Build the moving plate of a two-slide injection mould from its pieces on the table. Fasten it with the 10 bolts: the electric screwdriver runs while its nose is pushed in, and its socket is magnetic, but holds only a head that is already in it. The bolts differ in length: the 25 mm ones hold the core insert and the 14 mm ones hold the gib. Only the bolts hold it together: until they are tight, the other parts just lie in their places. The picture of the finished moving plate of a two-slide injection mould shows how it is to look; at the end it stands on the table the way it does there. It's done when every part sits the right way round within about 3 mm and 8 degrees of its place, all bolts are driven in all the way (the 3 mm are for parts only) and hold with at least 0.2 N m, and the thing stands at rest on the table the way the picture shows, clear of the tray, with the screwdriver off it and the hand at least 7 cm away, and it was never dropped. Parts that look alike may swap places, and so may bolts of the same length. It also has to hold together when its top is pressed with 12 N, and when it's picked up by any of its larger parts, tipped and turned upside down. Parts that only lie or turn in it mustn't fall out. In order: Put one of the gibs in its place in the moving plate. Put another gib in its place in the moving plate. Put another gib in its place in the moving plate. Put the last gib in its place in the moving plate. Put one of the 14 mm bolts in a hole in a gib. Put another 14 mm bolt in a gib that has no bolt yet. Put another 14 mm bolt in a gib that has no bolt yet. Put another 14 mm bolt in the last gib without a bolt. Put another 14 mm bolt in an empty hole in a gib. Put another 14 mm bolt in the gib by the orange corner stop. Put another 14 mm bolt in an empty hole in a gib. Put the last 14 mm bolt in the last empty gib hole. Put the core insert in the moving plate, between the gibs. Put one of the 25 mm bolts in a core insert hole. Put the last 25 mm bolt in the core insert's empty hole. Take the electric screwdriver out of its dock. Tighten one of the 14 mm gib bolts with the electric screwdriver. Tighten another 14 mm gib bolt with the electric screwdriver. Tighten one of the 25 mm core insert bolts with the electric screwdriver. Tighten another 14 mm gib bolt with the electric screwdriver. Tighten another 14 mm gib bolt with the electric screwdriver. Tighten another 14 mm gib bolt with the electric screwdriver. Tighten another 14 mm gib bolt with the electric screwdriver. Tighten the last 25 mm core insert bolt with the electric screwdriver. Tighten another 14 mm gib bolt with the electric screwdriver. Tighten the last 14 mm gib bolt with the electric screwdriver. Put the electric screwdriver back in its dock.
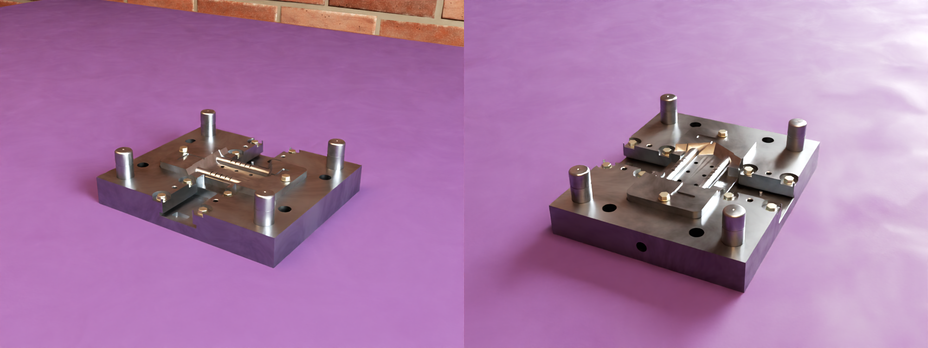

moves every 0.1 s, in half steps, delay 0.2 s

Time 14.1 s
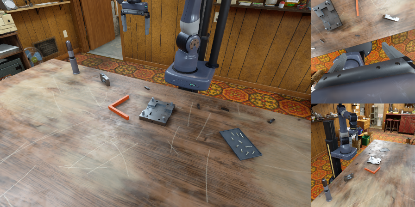C537 R476561474500600500408500540110e550492514

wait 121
R500500500500500500491
R508502496500504500500
R520508491500508500484
R537516480500516500500
R553522470500524500492
R564532461500528500500
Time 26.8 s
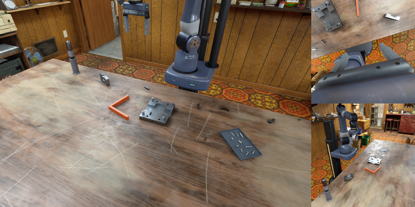C537 R479562473500600500410500543093e551492515

R572542457500532500492
R578548456498534500500
R578550456498534500493
R578554458498532498500
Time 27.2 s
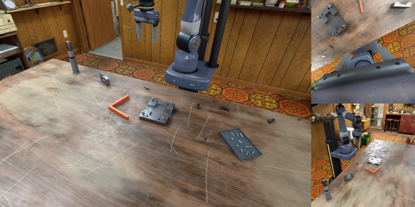C537 R492569465500600501421499561077e554492519

R574556461498532498493
R572556461500532498500
R574558459500532498493
R574562459498532498500
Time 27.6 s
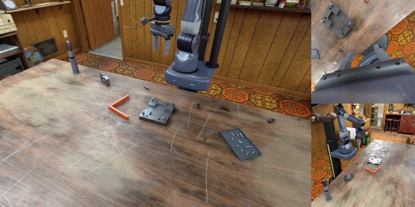C537 R509581456499600500438499578063e554492521

R570564459498532500494
R568566459498530500500
R564568459498530498500
R564570459498530498500
